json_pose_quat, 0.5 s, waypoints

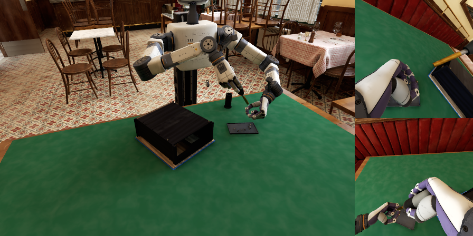R 614 7 1035, -1 62 -79, 94 -26 -22, 25, tips 14 23 124, 24 61 126, 6 65 126, -10 43 56, -22 42 51. L 591 89 850, -23 -90 -37, -96 15 22, 0, tips 18 -39 106, 20 -52 108, 7 -45 64, -10 -43 57, -21 -41 52. Base. Camera 1361 -492 1441, -80 22 -55, 29 96 -4
{"right": {"position": [0.614, 0.007, 1.035], "rotation": [0.270, -0.772, -0.545, -0.184], "gripper": 0.025, "thumb": [0.014, 0.023, 0.124], "index": [0.024, 0.061, 0.126], "middle": [0.006, 0.065, 0.126], "ring": [-0.010, 0.043, 0.056], "little": [-0.022, 0.042, 0.051]}, "left": {"position": [0.591, 0.089, 0.850], "rotation": [0.481, 0.583, -0.588, 0.289], "gripper": 0.000, "thumb": [0.018, -0.039, 0.106], "index": [0.020, -0.052, 0.108], "middle": [0.007, -0.045, 0.064], "ring": [-0.010, -0.043, 0.057], "little": [-0.021, -0.041, 0.052]}, "base": [0.000, 0.000, 0.000]}

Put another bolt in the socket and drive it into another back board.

{"right": {"position": [0.614, 0.007, 1.036], "gripper": 0.010, "thumb": [0.016, 0.048, 0.116], "index": [0.022, 0.051, 0.123], "middle": [0.005, 0.051, 0.120]}, "left": {"position": [0.597, 0.095, 0.867], "rotation": [0.566, 0.526, -0.546, 0.324], "thumb": [0.019, -0.041, 0.104], "index": [0.020, -0.048, 0.105], "ring": [-0.011, -0.042, 0.058]}}
